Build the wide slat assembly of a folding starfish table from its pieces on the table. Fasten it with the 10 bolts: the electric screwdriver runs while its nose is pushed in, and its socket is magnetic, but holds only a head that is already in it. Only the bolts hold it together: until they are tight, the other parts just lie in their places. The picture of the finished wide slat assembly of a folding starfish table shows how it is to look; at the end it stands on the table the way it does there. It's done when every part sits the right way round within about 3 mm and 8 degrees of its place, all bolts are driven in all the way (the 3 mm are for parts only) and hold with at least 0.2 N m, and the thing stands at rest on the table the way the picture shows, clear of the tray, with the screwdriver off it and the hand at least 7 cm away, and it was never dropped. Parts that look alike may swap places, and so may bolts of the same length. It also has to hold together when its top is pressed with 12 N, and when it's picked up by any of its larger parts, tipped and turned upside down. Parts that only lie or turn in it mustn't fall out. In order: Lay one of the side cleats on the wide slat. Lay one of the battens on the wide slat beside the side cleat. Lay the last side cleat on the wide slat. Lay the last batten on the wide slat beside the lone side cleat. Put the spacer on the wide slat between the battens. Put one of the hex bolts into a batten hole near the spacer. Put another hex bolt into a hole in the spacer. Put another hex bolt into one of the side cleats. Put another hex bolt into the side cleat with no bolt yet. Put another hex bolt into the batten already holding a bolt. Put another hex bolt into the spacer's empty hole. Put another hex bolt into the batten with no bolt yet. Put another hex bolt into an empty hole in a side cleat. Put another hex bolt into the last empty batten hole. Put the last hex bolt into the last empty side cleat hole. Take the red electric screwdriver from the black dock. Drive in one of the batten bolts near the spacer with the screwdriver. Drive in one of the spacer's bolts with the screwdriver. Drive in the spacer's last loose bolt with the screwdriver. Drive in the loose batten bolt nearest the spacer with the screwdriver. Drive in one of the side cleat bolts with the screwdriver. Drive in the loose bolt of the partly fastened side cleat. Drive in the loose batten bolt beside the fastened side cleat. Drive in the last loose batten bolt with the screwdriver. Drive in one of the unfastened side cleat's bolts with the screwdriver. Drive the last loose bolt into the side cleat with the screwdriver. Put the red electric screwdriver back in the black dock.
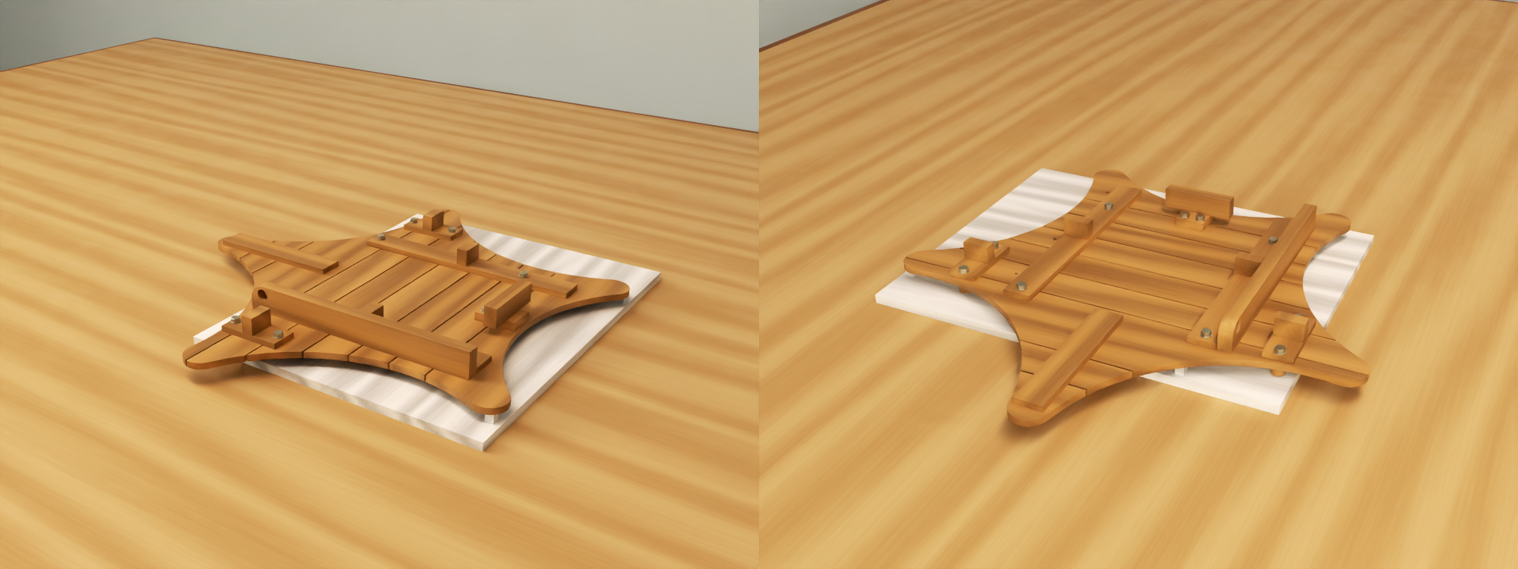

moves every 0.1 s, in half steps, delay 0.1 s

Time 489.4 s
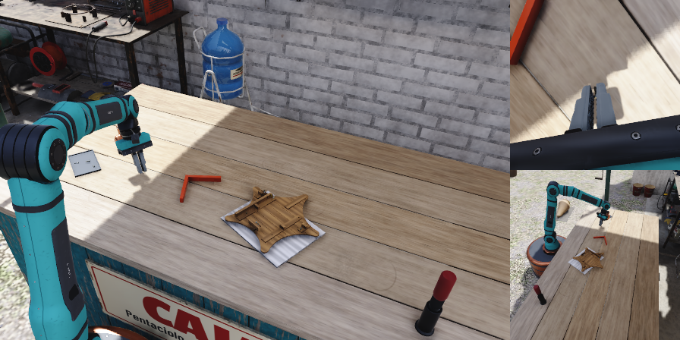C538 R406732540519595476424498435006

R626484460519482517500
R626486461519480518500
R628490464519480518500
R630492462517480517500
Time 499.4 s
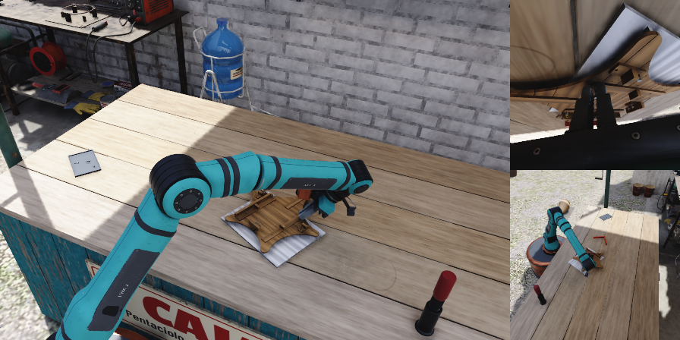C538 R542739496439578509486501401006

hold
hold
hold
hold
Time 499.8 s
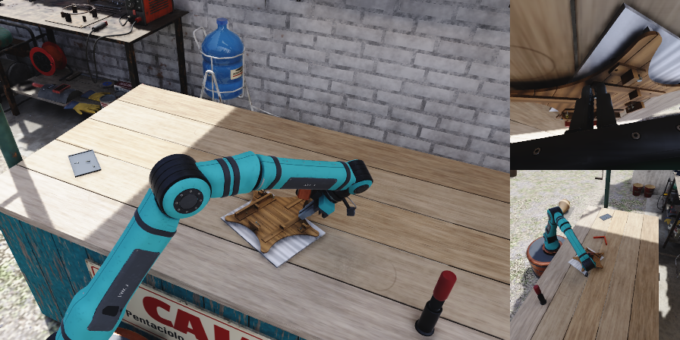C538 R542739496439578509486501401006

hold
hold
hold
hold
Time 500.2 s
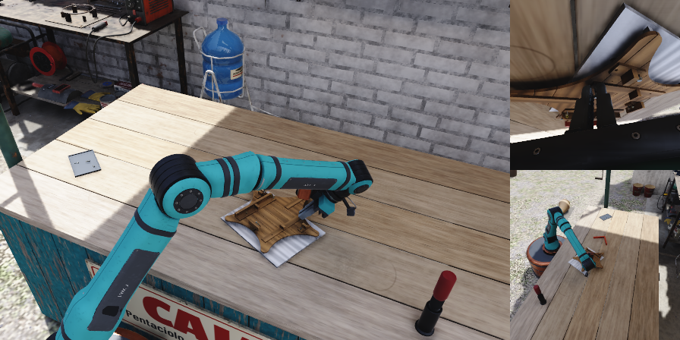C538 R542739496439578509486501401006

hold
hold
hold
hold
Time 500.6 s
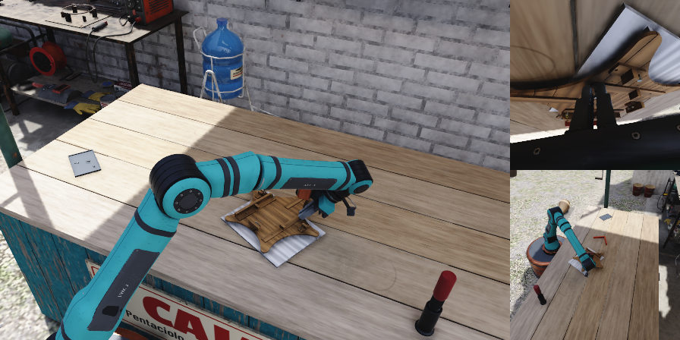C538 R542739496439578509486501401006

hold
hold
hold
hold
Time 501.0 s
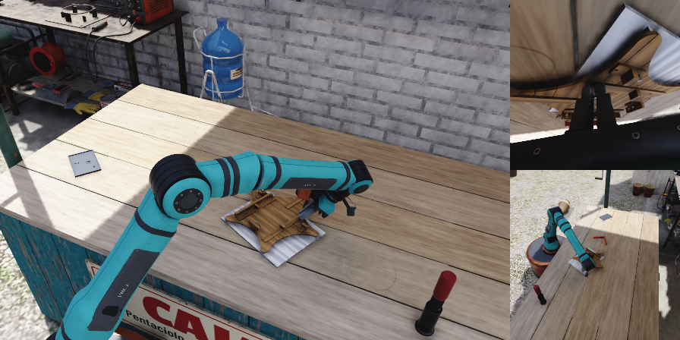C538 R542739496439578509486501401006

hold
hold
hold
hold
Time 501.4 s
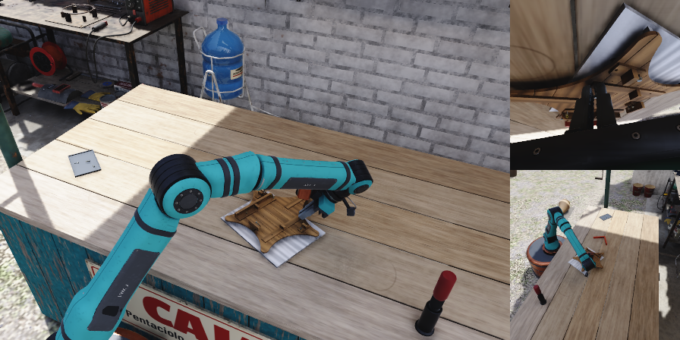C538 R542739496439578509486501401006

hold
hold
hold
hold
hold
